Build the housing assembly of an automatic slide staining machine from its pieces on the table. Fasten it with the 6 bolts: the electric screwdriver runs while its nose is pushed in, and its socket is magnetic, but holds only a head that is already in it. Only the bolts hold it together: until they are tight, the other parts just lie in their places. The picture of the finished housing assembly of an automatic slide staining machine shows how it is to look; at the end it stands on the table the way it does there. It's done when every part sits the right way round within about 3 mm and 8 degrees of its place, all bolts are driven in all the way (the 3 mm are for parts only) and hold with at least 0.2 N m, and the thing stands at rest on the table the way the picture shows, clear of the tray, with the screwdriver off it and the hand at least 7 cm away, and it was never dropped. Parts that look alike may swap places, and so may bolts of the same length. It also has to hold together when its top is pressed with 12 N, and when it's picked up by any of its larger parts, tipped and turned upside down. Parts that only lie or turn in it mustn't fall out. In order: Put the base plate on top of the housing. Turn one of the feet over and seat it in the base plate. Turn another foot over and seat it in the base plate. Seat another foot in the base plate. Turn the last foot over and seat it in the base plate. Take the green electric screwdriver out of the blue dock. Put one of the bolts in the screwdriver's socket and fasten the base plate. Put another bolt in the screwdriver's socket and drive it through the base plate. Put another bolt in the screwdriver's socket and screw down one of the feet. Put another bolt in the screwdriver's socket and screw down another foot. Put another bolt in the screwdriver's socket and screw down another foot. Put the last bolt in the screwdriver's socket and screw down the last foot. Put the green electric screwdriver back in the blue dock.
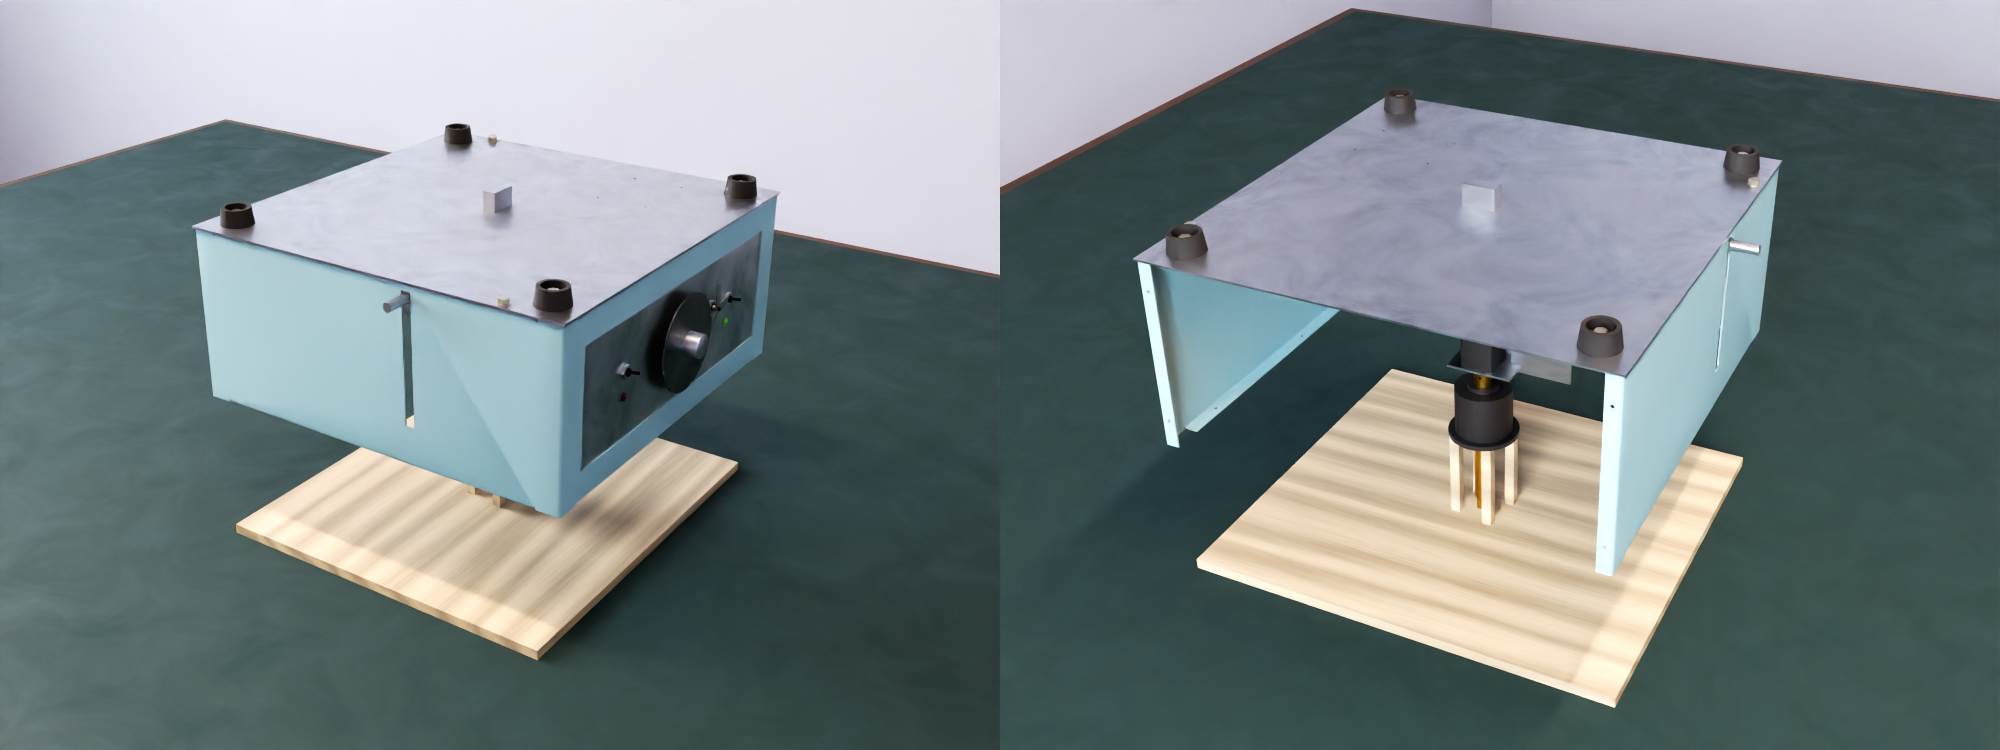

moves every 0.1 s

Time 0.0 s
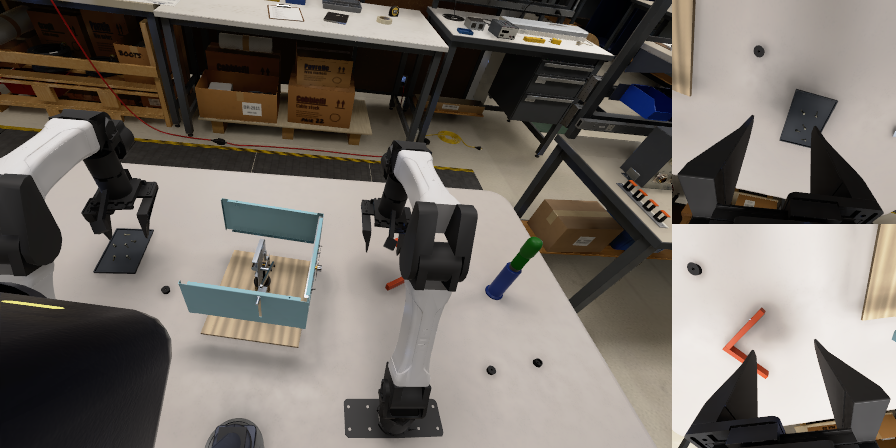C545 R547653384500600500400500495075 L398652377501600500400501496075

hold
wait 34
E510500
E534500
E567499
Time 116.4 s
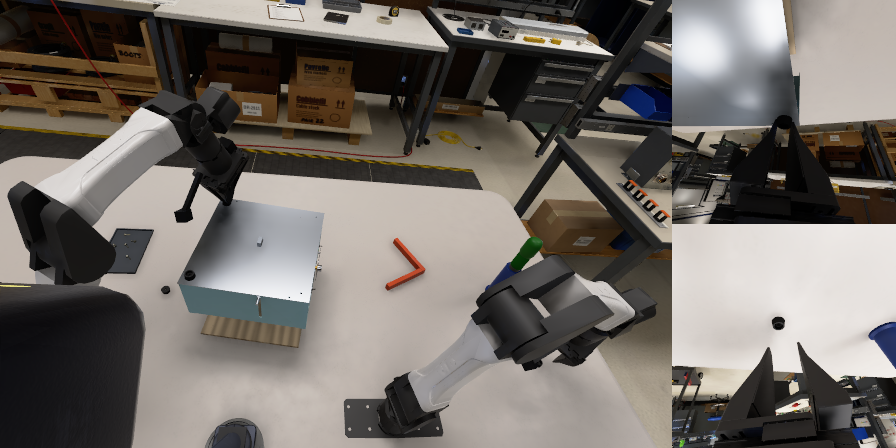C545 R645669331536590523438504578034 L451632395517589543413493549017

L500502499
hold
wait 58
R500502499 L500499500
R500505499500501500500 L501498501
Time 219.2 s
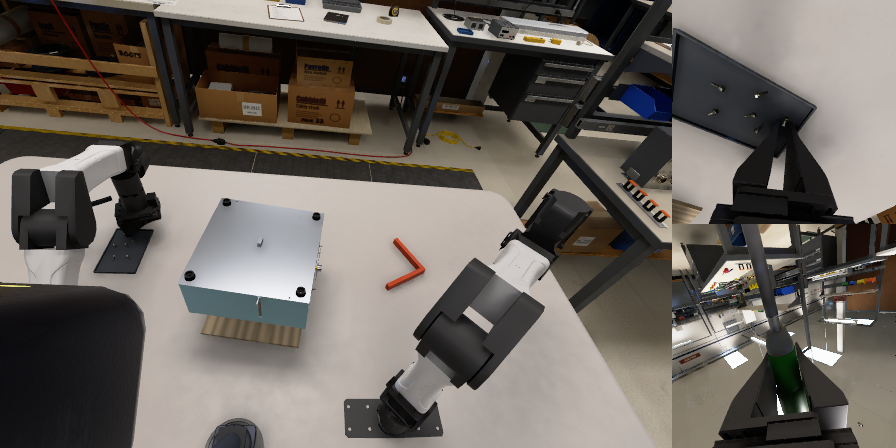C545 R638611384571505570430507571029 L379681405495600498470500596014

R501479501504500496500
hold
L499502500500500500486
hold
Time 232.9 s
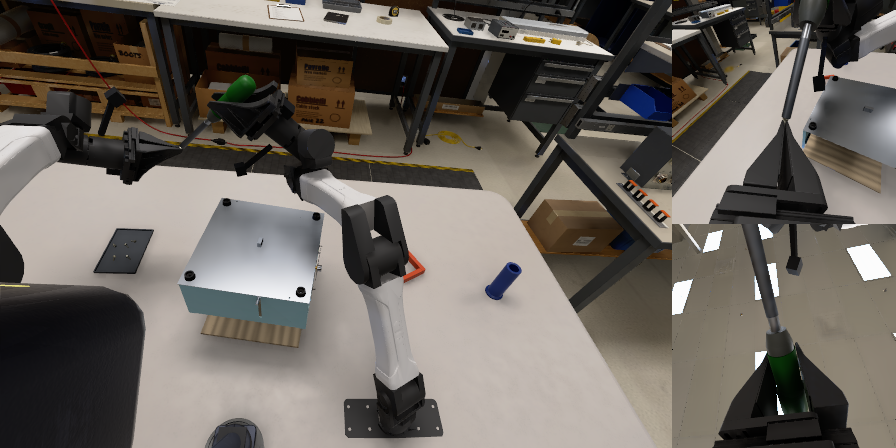C545 R450571398424435496498508400029 L433606400581541542529534411001

hold
L502499500
L502498502
R501492499502501502500 L502497502
R498491498502502499500 L502497500501502499500
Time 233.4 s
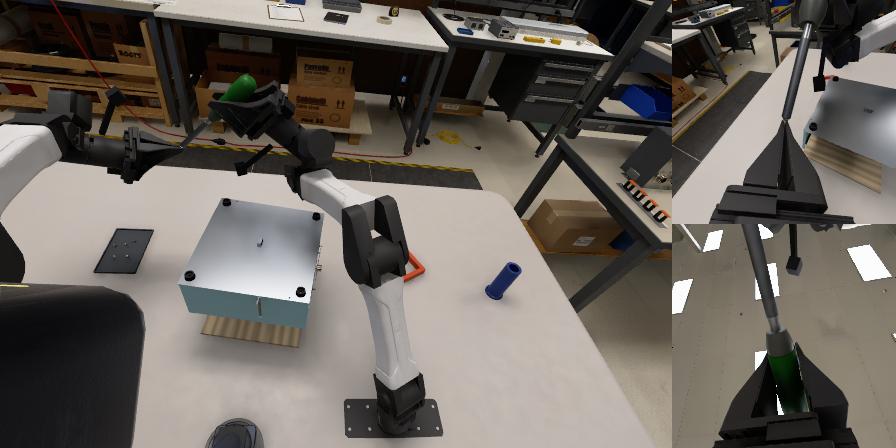C545 R450570398424436496498509400029 L433606400581541542529534411001

R493490496502503494500 L503497497
R488490495503504489500 L504496495501502498500
R484491494504505486500 L504494494502502498500
R481492493504507485500 L504492495502503497500
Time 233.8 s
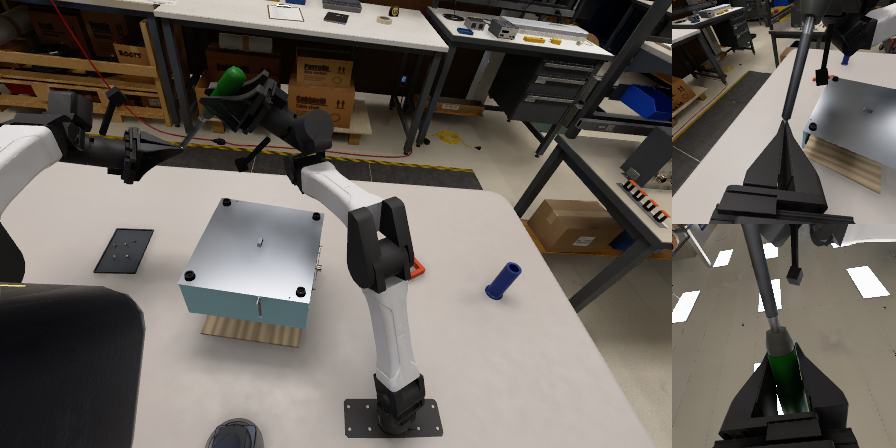C545 R446568396415447497496513401029 L434606400581540542529534411001

R480494494503509484500 L504490495
R480497496502510484500 L504489495503504497500
R481499497500513485500 L504489495
R485501499497517489500 L503490495503504496500
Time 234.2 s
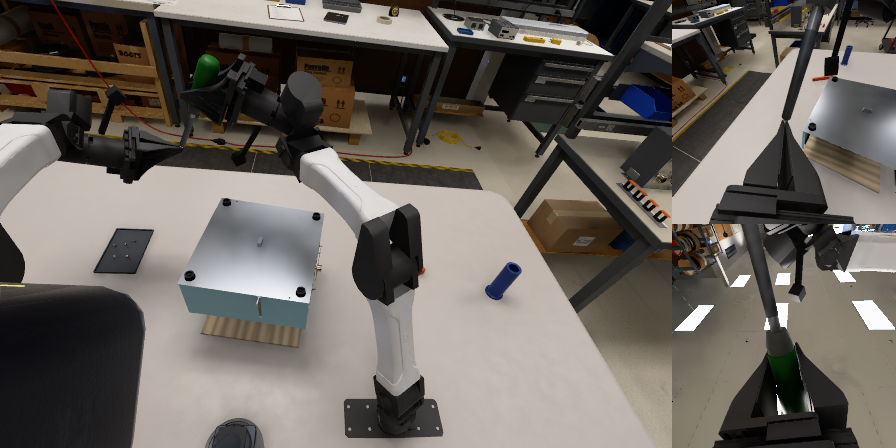C545 R439565394407464506486519403029 L434605400581541542529534411001

R490502501494521494500
R496503503491522498500
R500504504490523502500
R502505504490522504500 L504490495
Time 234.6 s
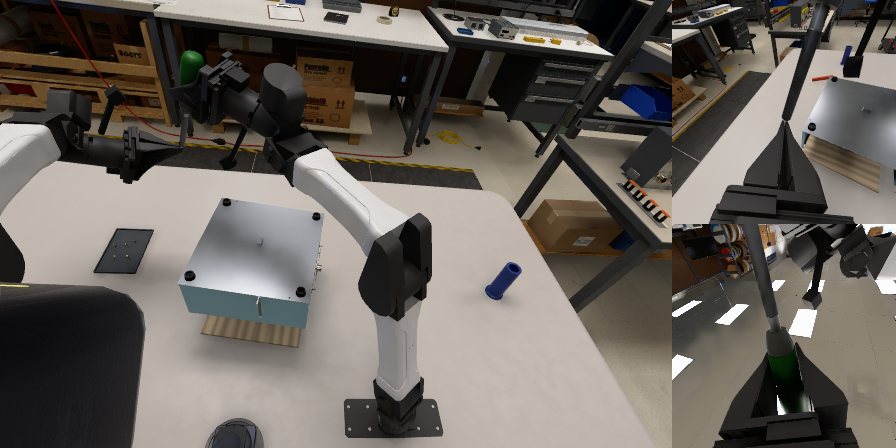C545 R437565394412468534461512409029 L433605400581540542529534410001

R502505504490522504500
R502505503490522504500
R503505503490522504500
R503506503490522504500
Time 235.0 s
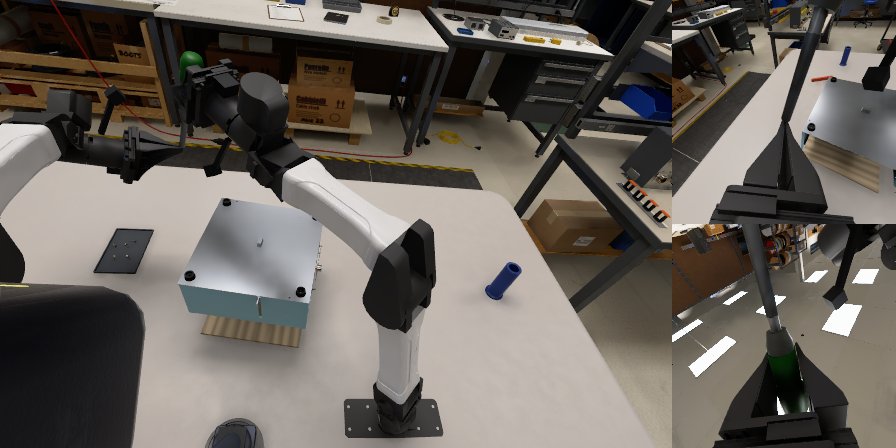C545 R438565396428469562435498424029 L434605399582540541529534410001

R503505502490522504500
R503505501491521504500
R503505500491521504500
R503505500491521504500
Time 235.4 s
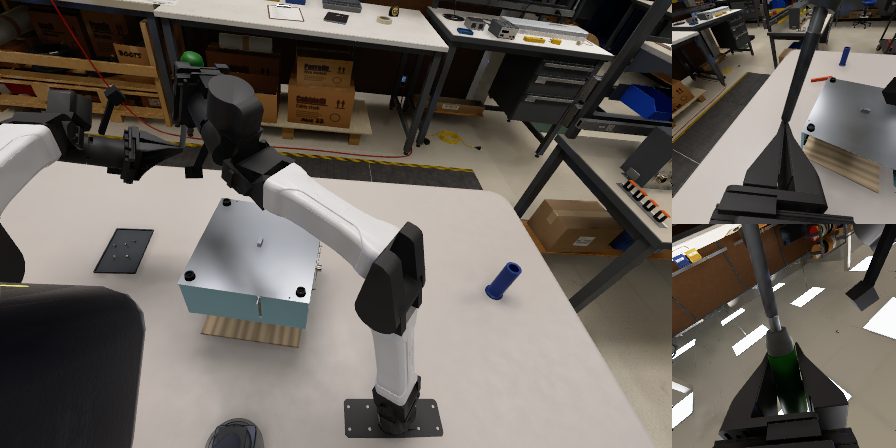C545 R440565397451473583417486446029 L434605399582540541528534410001

R502505500491519504500
R502505500493516503500
R501502499495511502500 L502493498502502498500
R501495498499504503500 L500497499501501499500
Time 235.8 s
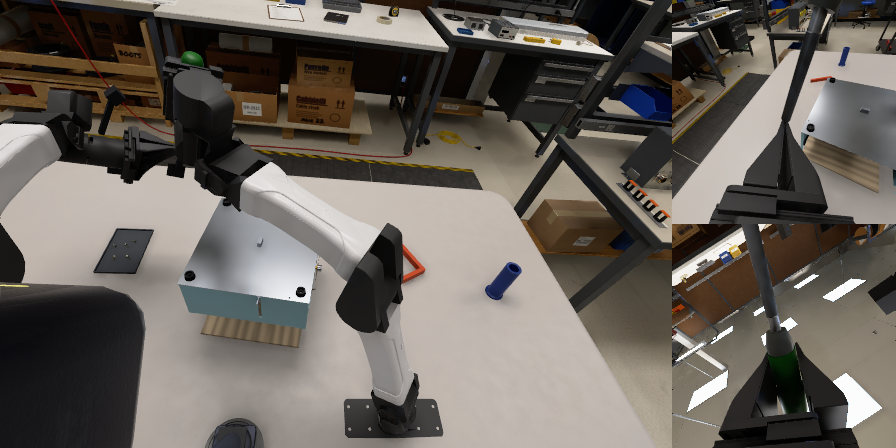C545 R441566397471478593409478466029 L434605399582540541528534410001

R502488497503499504500 L498501501500499501500
R502483497505497506500 L498505502499498502500
R503479496506496507500 L497507503498497503500
hold
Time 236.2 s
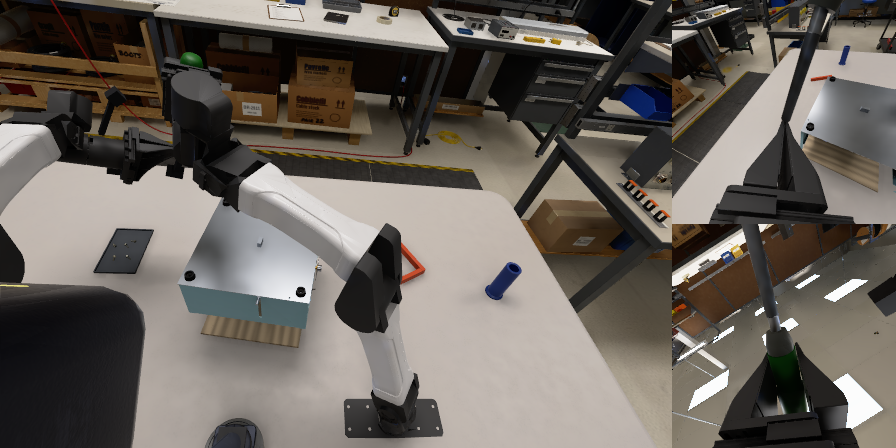C545 R442566397471478593408478467029 L433606399581541541528534410001

R503479496505498508500 L498505503
R503479496
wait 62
R503481497504499507500 L499504503499498502500
R502484498503499506500 L500501502500499501514
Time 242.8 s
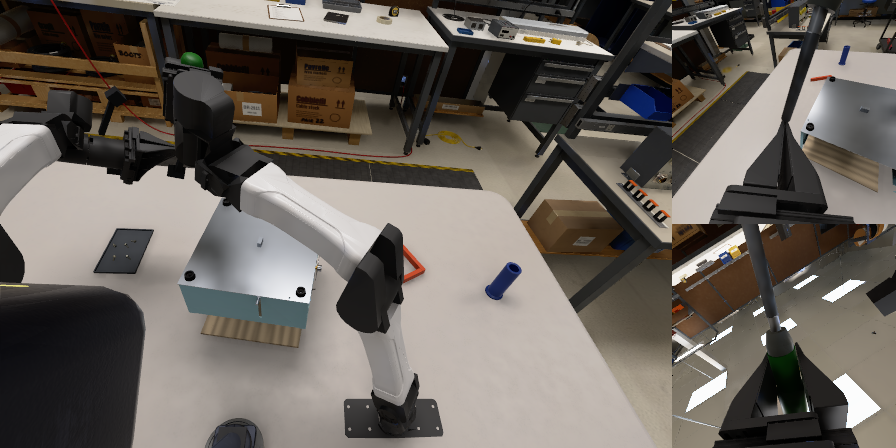C545 R442566397471478593409478466029 L434606399582541541528534410001

R501485497 L499500502500499501513
R500486497
R501486498503499505500 L498503502
R502485498 L496505502
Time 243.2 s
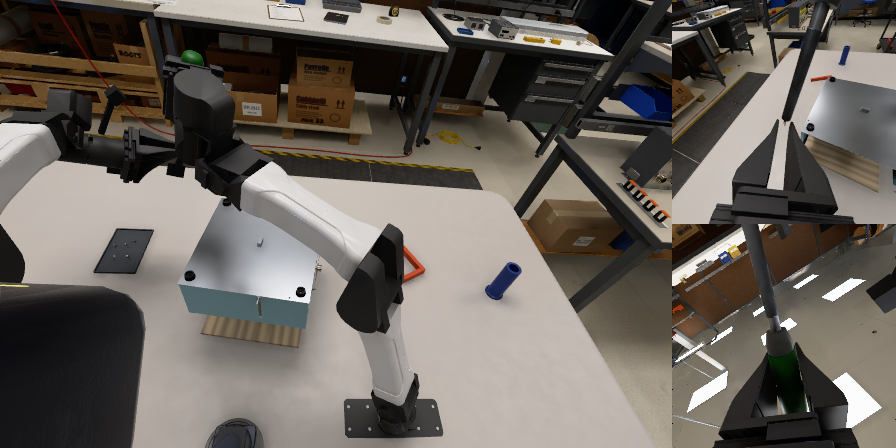C545 R442565397471478593409478466029 L433605399582541541528534410014

R503483497 L493504501501499501500
R505481496 L489501500503499501500
R506477496504499505500 L486492495509501501500
R507473496504499506500 L484479488517502502500
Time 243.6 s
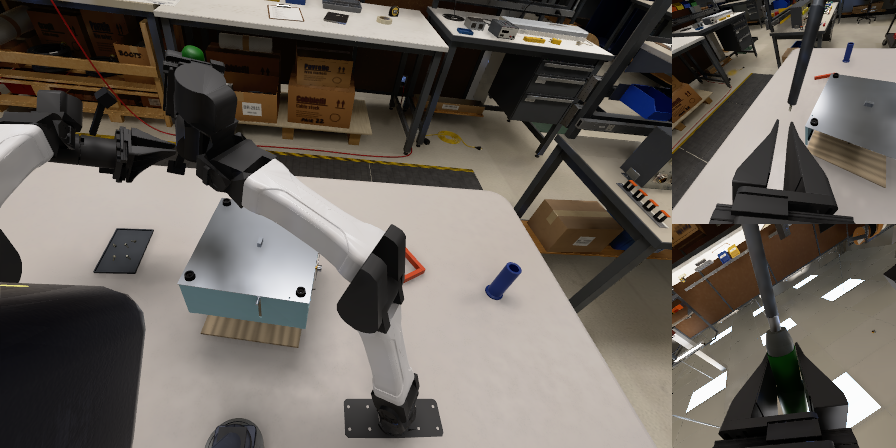C545 R443562396470478593409478466029 L429604398581539544528541413014

R508470495505499507500 L486471482524505504500
R510468495505499507500 L490468479528507506500
R510469495505499506500 L496471478531508508500
R510469494505499506500 L502476477532509509500
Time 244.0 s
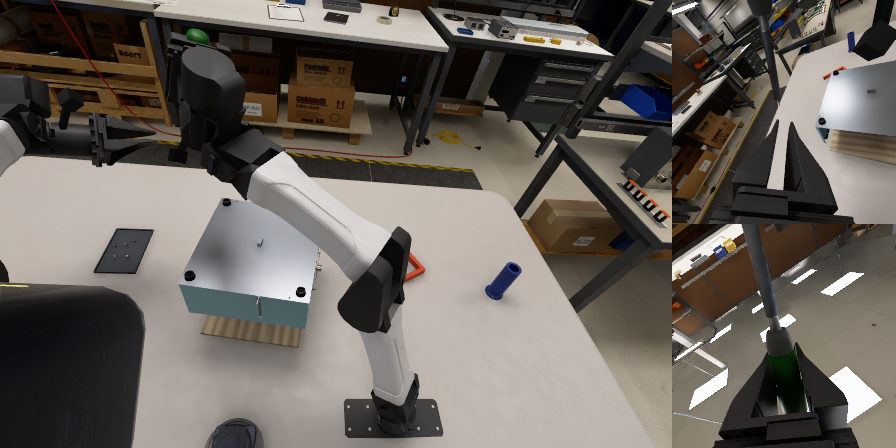C545 R446555396471475592409476465029 L426593391581530550515572432014

R511468493505499506500 L507482478532510510500
R512468492505499506500 L509488480531511510500
R513467492505499506500 L511492482531511511500
R513468492505499506500 L513495482531511511500
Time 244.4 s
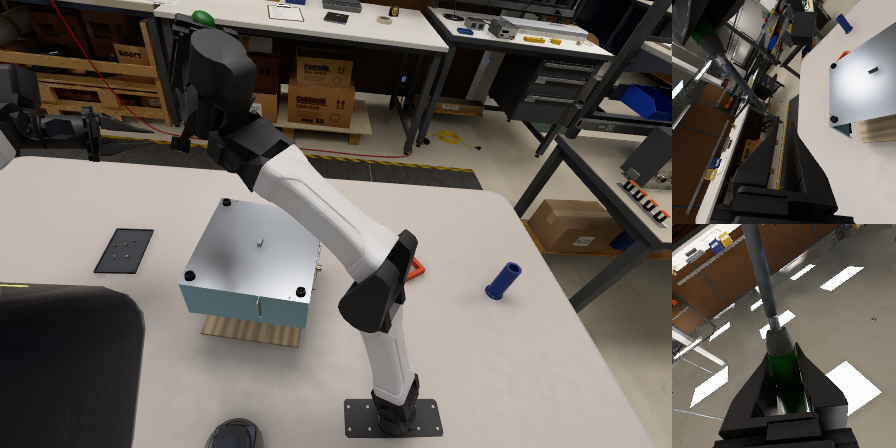C545 R450548394471472592410475464029 L430589384584523549495594465014

R514468491505499506500 L514498483531511511500
R514469490505498506500 L515500483531512511500
R514469490505498505500 L515502485532512511500
R514469489506498505500 L516503486532512510500
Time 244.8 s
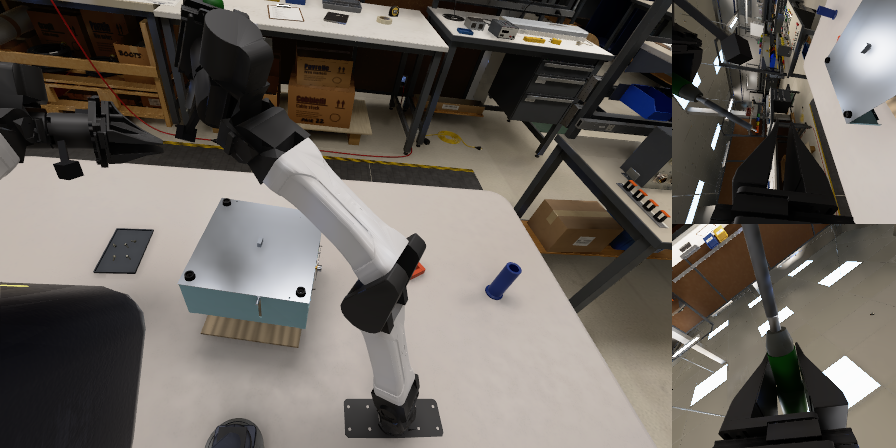C545 R453542392471470591411474463029 L435589378587519545479598501014

R515468488 L517504487532512510500
R515468488505498505500 L517505488532512509500
R516468487505498505500 L517506489532511509500
R515470486506498505500 L517507490532511508500
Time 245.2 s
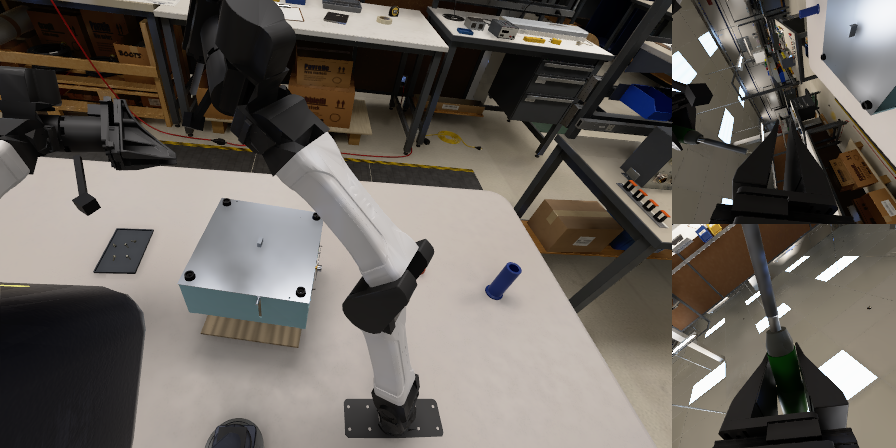C545 R459534389470467589412474461029 L442591374592514537469582547014

R515472486506497504500 L517507491532511508500
R517472485 L518507491532511507500
R518472483505497503500 L519507491532511507500
R520470482506497503500 L520507492533512506500
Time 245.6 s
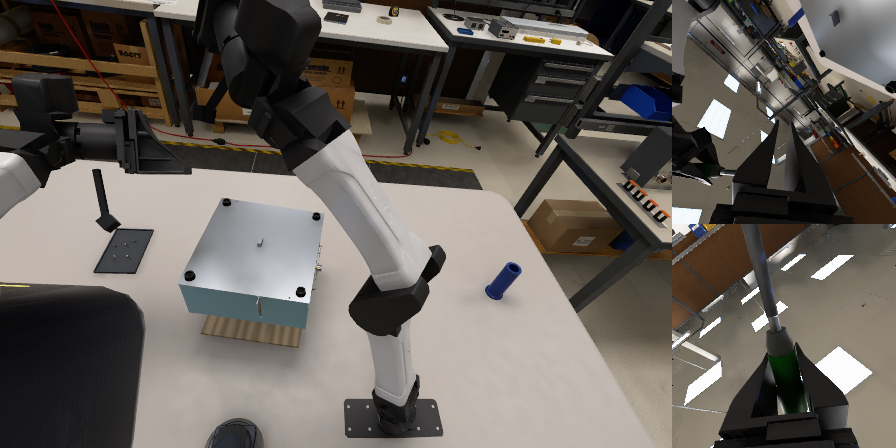C545 R464528384468465588412476458029 L449594371595511529470552580014

R519471480506496503500 L521507492533512505500
R519472479506495502500 L522507492533511504500
R520475478505495501500 L523507491533511503500
R520476476505495501500 L524506491533511503500
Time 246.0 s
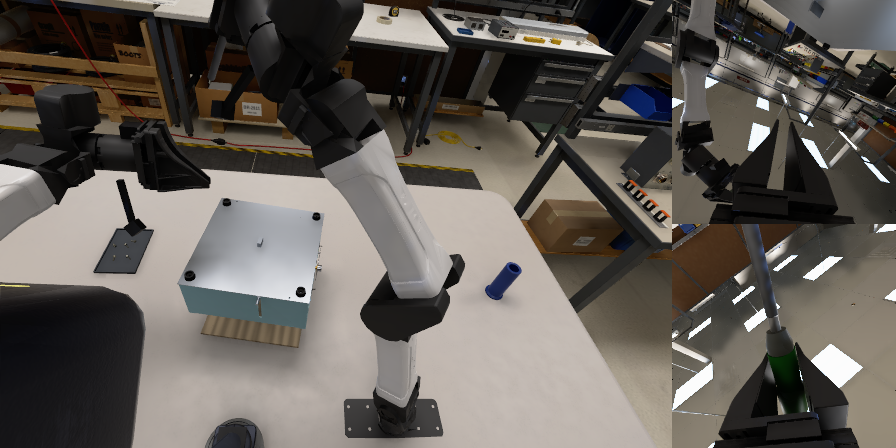C545 R470522378462463585414479453029 L458597368598507518481512598014

R521479475505494500500 L525506490534511502500
R521481474505493498500 L526506489533511501500
R519485472505492496500 L526506487533511500500
R518489470504491495500 L527505486533511499500
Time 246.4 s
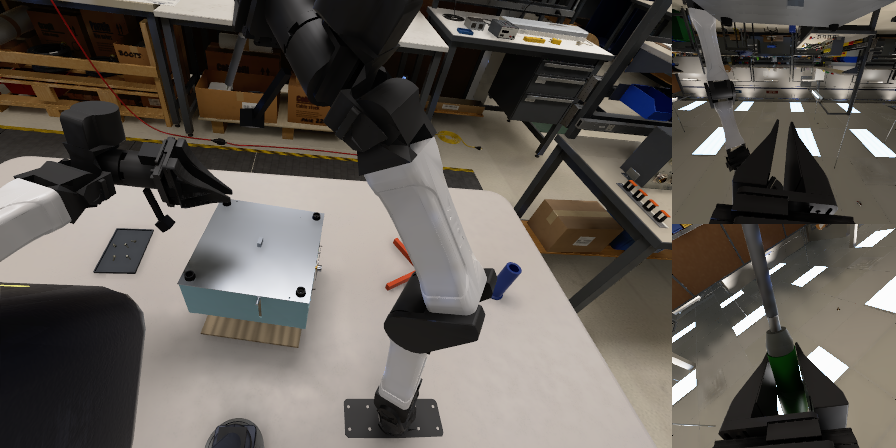C545 R477519371454464581417486446029 L466599365600506508494474596014

R516497469503490494500 L527505484533511498500
R513504467502489492500 L528505482533511496500
R510514469501489491500 L528505479533511495500
R508522471499488490500 L528504476533511495500
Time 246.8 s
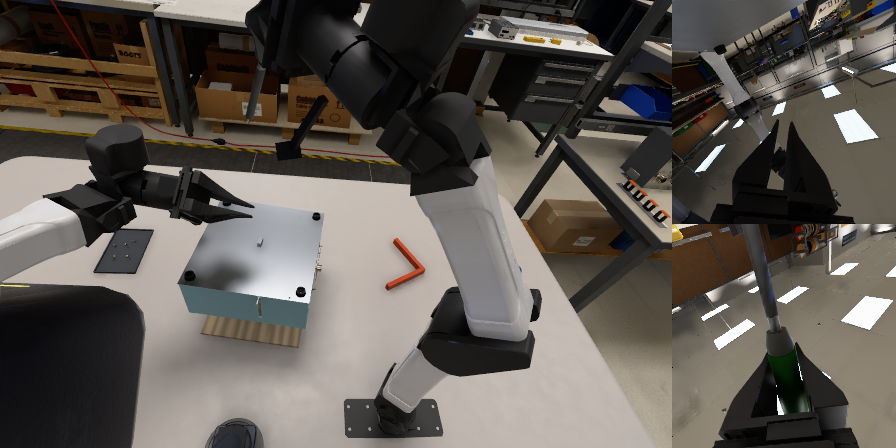C545 R482526359437473573425499434029 L478601358600502493507432573014

R505530473498488489500 L527505473533511494500
R501536474497488489500 L527507469532511493500
R500542478496489489500 L526509464532511492500
R498546482495490490500 L525511460532512491500
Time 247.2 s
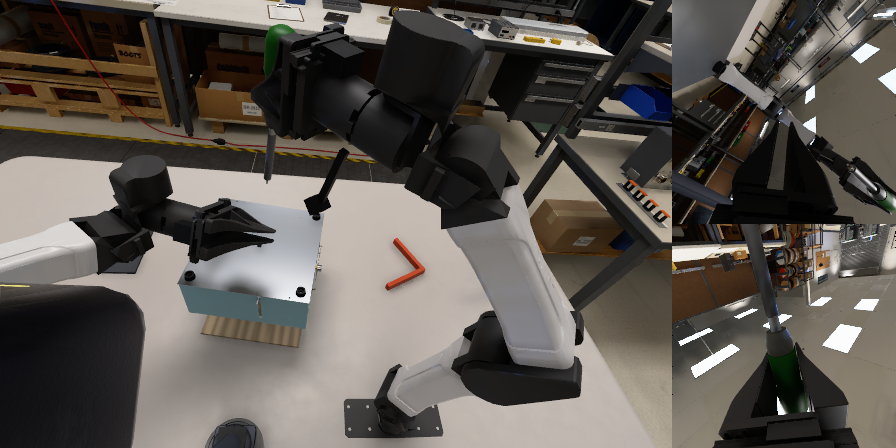C545 R482544350423492564436507424029 L489604346598501479509408538014

R496549485495491491500 L523513456531512490500
R495550488494492492500 L522515452530512489500
R496551489494493493500 L519517450528512488500
R495551490494495494500 L516519449526512489500
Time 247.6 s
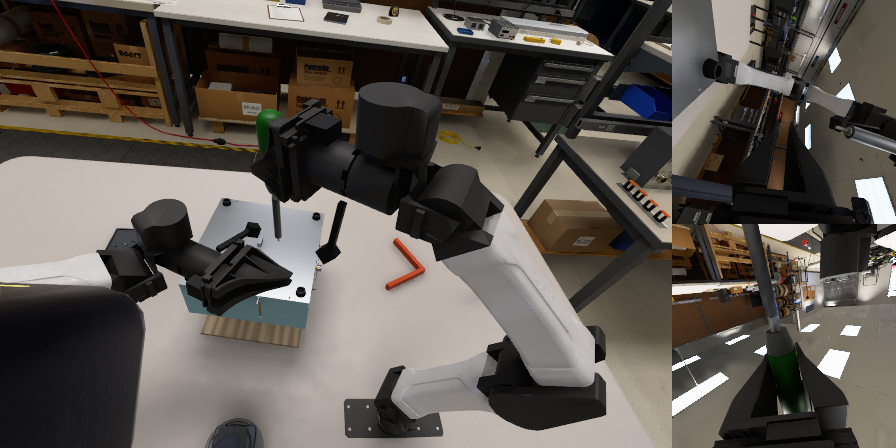C545 R481564346418509556444508417029 L497609331594500466501400504014

R496550493494496494500 L512518457521509491500
R496547496495497495500 L508514468515507493500
R496539497496498497500 L504509481508504496500
R496530500498499500500 L502504491
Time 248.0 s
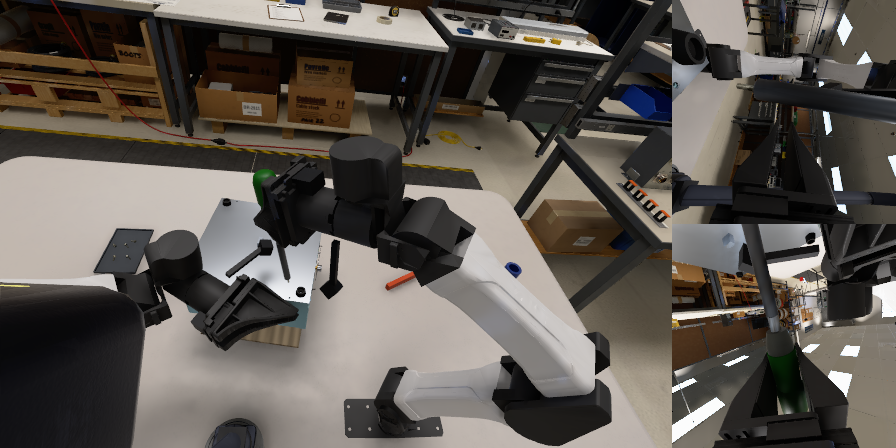C545 R481589343419527551448506415029 L501615318590501456492402482014

R496517501500499502500
R496505502
R496495502
R496490502
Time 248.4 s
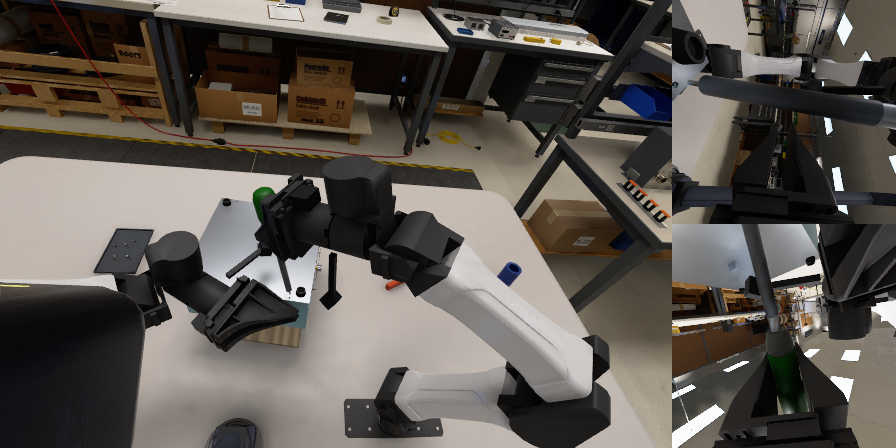C545 R481595343419529550449506414029 L501615317590501456492402482014

hold
hold
hold
hold
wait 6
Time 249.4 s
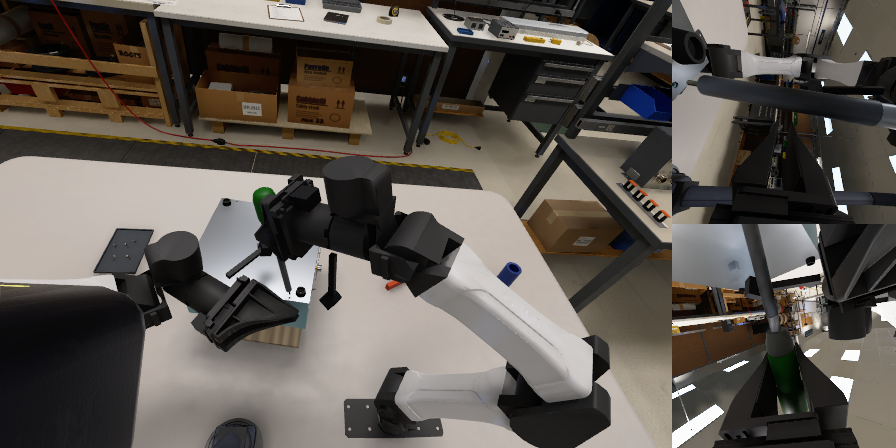C545 R481595343419529550449506414029 L501615317590501456492402482014

hold
hold
hold
hold
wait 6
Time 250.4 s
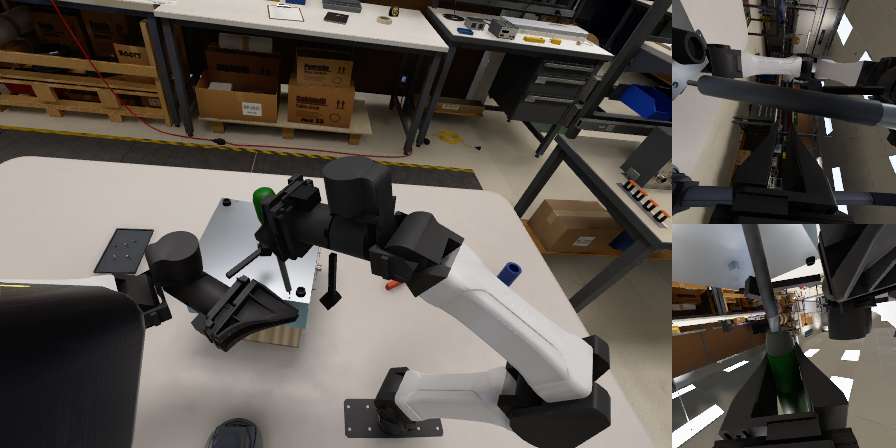C545 R481595343419529550449506414029 L501615317590501456492402482014

hold
hold
hold
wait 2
R498489501503501506500
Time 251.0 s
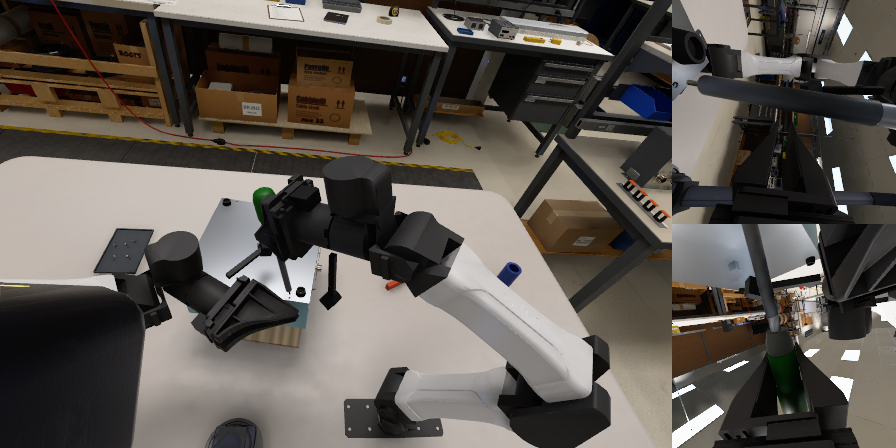C545 R481595343419529550449506414029 L501615317590501456492402482014

R499490501
R499492501
R498492501502500505500
R497492502
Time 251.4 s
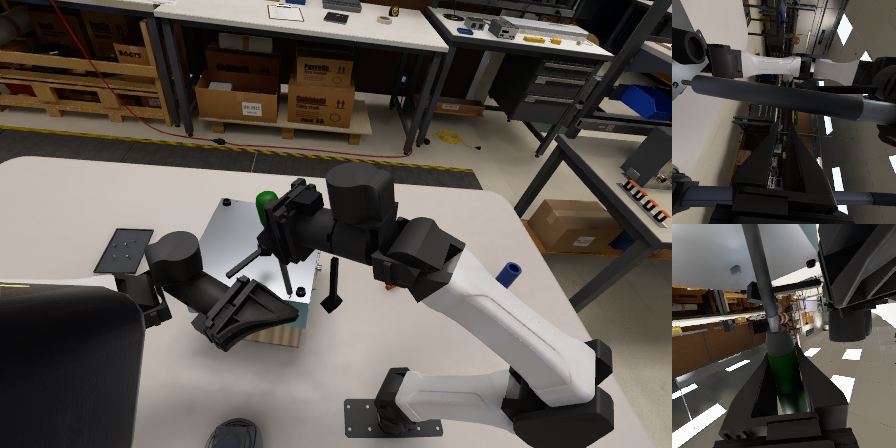C545 R482596342419529551449505414029 L501615317590501456492402482014

R496491502
R497490502
R497489502
R497489503504500505500
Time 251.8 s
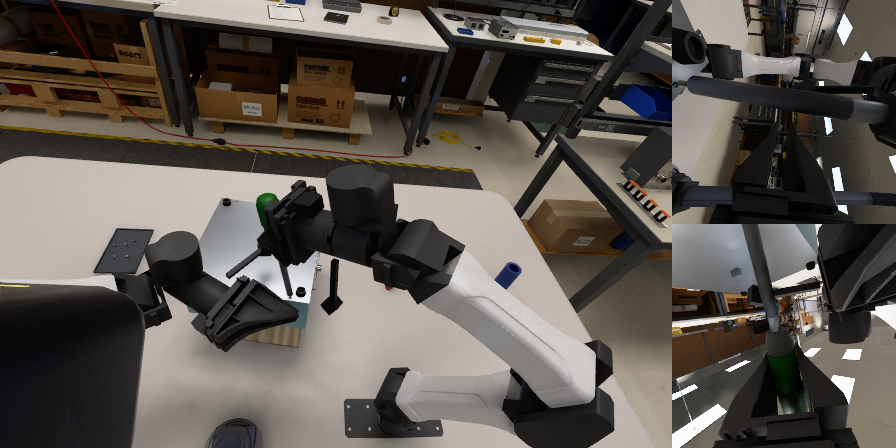C545 R482597342419529551448505414029 L501615317590501456492402482014

R497489503504499504500
hold
R497490502502500505500
R496490501
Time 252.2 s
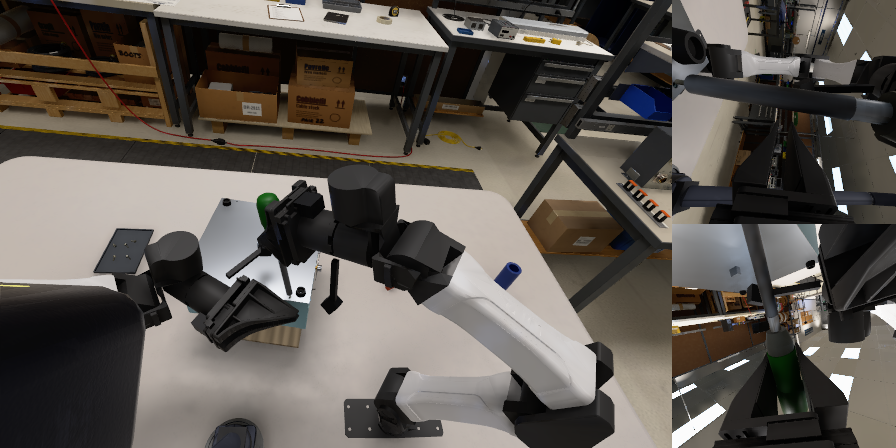C545 R482597342418528550449505414029 L501615317590501456492402482014

R496491501501501505500
R497491502502501504500
R497491502503500504500
R497491502504499503500
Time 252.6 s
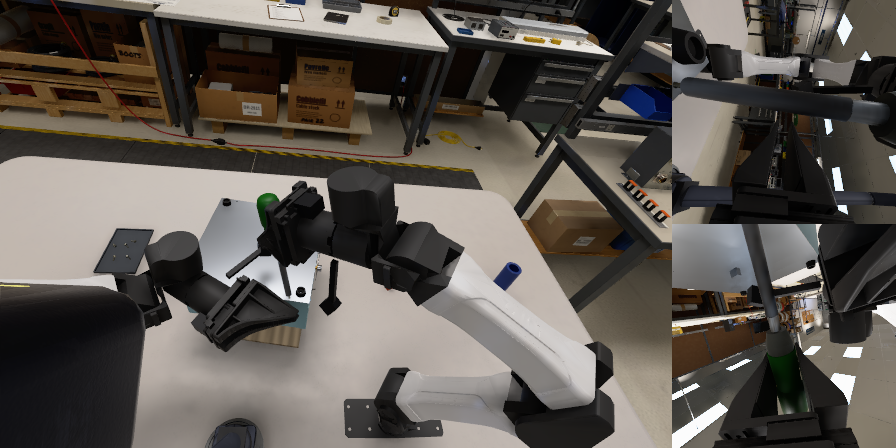C545 R482597342418528551448504414029 L501615317590501456492402482014

hold
hold
R498490503503501504500
R498491502502501504500
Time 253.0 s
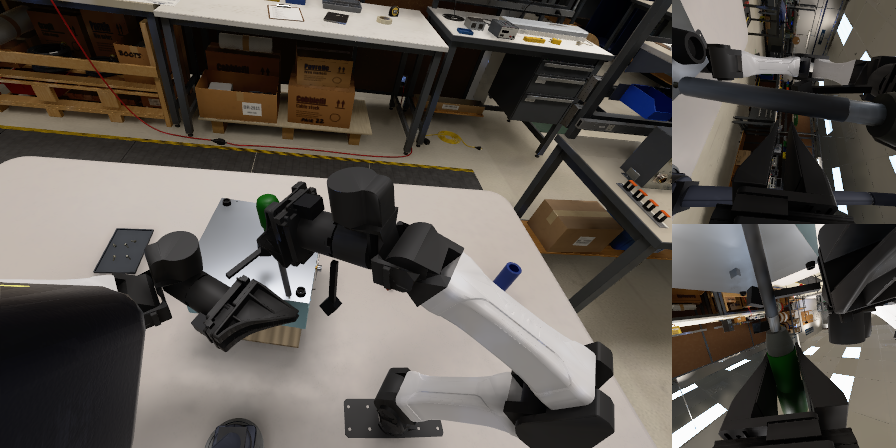C545 R482598342418528550449505414029 L501615317590501456492402482014

R497491502501501505500
R497492502502500504500
R498493502503500503500
R497493502503500502500
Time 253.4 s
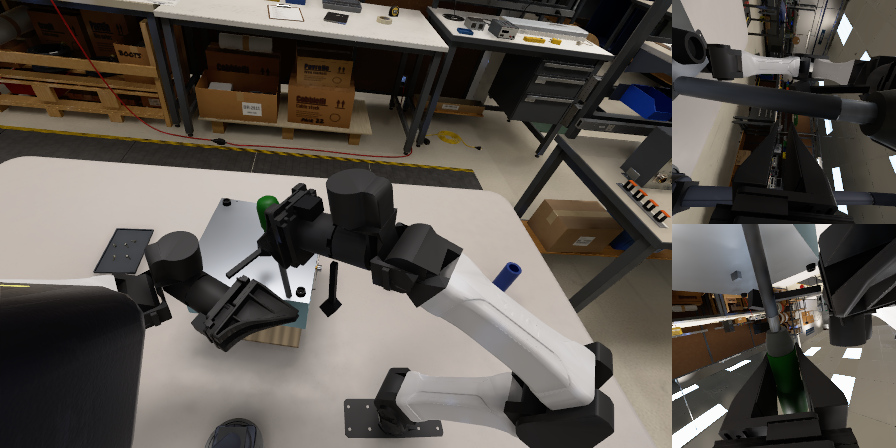C545 R482598342418528550449504414029 L501615317590501456492402482014

hold
R498492502502500503500
hold
hold
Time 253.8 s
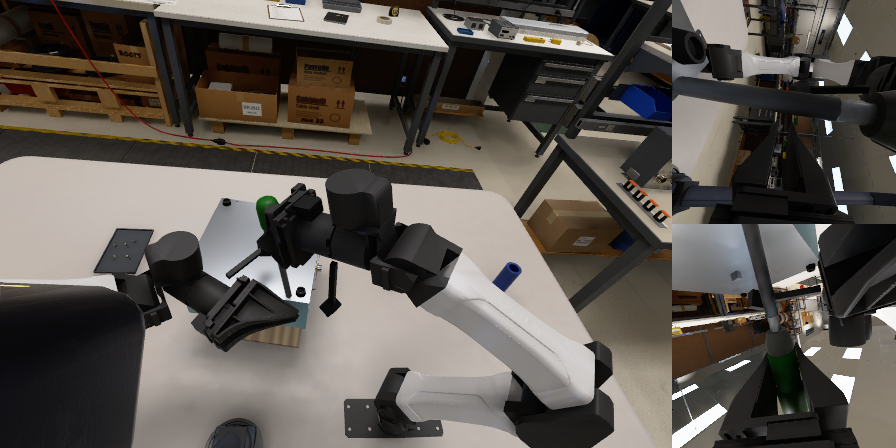C545 R482598342419528551448505414029 L501615317590501456492402482014

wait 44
R498492501503500503500 L499499501
R501490496507500507500 L495496503499498500500
R504489490512500509500 L489492505497495501500
R500491484515500505500 L480488510493491501500
